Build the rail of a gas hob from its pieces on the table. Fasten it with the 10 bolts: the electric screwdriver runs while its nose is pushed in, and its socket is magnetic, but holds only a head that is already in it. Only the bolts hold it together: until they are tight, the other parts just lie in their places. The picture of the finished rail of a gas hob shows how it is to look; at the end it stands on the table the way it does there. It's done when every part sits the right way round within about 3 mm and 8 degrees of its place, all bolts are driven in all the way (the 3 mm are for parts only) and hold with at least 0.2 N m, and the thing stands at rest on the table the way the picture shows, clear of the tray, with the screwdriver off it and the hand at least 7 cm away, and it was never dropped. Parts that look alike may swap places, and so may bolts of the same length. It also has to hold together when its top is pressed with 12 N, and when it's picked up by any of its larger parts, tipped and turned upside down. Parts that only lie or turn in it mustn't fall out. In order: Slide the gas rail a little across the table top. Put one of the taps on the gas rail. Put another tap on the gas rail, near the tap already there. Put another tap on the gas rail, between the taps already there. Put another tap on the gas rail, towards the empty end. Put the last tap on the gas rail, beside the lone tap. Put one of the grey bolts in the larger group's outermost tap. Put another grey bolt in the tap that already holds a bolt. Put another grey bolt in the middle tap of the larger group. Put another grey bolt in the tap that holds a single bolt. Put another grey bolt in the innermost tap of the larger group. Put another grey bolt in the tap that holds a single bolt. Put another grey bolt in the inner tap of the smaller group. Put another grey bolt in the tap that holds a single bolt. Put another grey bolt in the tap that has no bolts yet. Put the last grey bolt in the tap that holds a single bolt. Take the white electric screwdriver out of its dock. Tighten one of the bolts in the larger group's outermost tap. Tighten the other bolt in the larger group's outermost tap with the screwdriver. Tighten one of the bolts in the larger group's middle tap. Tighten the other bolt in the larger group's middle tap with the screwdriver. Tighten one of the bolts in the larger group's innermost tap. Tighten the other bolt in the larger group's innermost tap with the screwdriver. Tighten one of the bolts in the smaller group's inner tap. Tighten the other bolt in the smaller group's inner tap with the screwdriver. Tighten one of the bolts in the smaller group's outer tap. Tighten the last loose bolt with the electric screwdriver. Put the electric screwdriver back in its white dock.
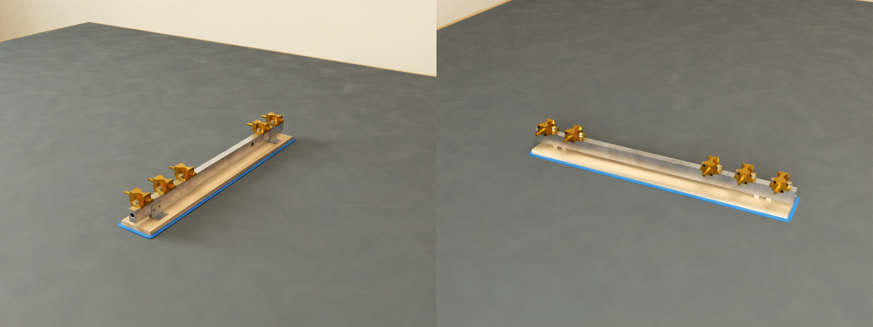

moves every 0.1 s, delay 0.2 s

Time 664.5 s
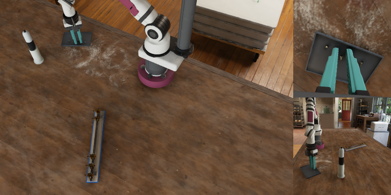C557 R411773513501600501404501472019

hold
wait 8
R500498500
R500496500
R500492500
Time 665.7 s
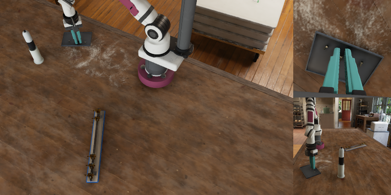C557 R411773513501600501404501472009

R500489501
R500492500
R500498500
R500502500
